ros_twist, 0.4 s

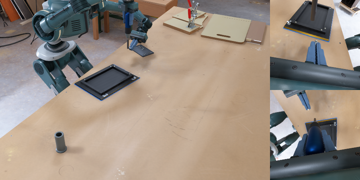R 419 53 296, 0 -1 -100, 99 -17 0, 35. L 407 117 96, -5 -87 -49, -99 9 -5, 2. Base. Camera 1247 -1395 991, -39 72 -58, 88 48 2

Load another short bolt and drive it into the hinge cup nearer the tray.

right_twist: {linear: {x: 0.000, y: 0.000, z: 0.000}, angular: {x: 0.00, y: 0.00, z: 0.00}}
right_gripper: {position: 0.000}
left_twist: {linear: {x: 0.030, y: -0.090, z: -0.003}, angular: {x: -0.63, y: 0.13, z: 0.16}}
left_gripper: {position: 0.000}
cmd_vel: {linear: {x: 0.000, y: 0.000}, angular: {z: 0.000}}
